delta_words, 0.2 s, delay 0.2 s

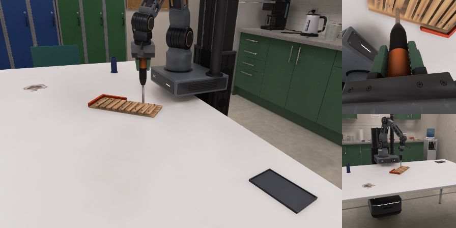R -114 276 1110, -3 99 14, -98 0 -20, 33. Base. Camera 469, 1 41 91, 100 -3 0

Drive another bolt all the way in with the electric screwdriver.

R right 1 up 1 near 1 tipaway 0 close 33 B500500500
